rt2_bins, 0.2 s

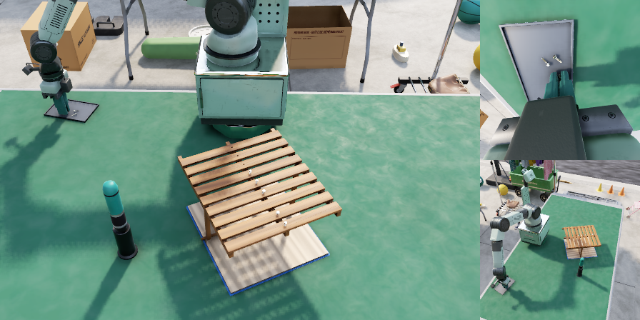R -13 -576 22, 0 0 -100, 99 -11 0, 6. Camera 1165 22 910, -73 -2 -68, -2 100 0

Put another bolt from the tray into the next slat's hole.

0 128 128 132 128 128 110 244
